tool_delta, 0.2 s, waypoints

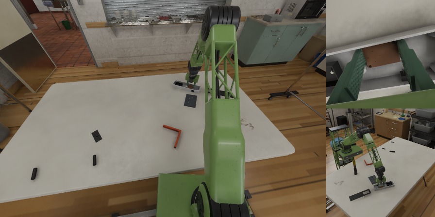R 264 730 945, 7 98 17, 92 0 -38, 52. Base. Head 2 48. Camera 747, 0 74 67, 100 0 0

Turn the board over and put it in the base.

R500500501500500500515 B500500500
